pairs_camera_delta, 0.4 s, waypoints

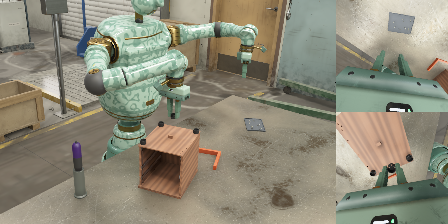R 23 9 1368, -3 92 40, -83 -24 50, 22. L 395 -195 1832, -3 92 40, -18 38 -91, 36. Base. Camera 809, 3 -92 -40

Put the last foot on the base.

R: position x=+8 y=+27 z=-62 rotation rx=-1.0 ry=+28.4 rz=+12.6 grip=-22 | L: position x=+0 y=+0 z=+0 rotation rx=+0.3 ry=-0.1 rz=+0.2
